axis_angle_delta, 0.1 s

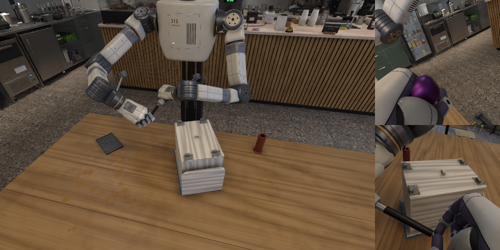R 519 -77 234, -43 12 -90, 27 96 0, 0, tips 18 41 106, 19 54 107, 7 45 63, -10 43 56, -22 42 51. L 330 -43 232, -43 -22 -88, 25 90 -36, 0, tips 37 -65 103, 20 -35 73, 6 -34 71, -9 -31 64, -21 -31 62. Base. Camera 1104 223 712, -77 -16 -62, -21 98 0

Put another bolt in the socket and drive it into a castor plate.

right position: -0.1 -0.1 0.1; thumb: 0.3 1.2 -0.8; index: 0.2 -1.1 -0.7; middle: 0.0 0.0 0.0; ring: 0.0 0.0 0.0; little: 0.1 0.0 0.0
left position: 0.0 0.0 0.1; rotation: 0.40 0.22 -0.89 0.3; thumb: -0.3 -0.9 -0.7; index: 0.2 -0.8 -1.9; middle: 0.2 -1.1 -1.5; ring: -0.1 -1.0 -0.8; little: 0.0 -0.9 -1.3
base: 0.0 0.0 0.0
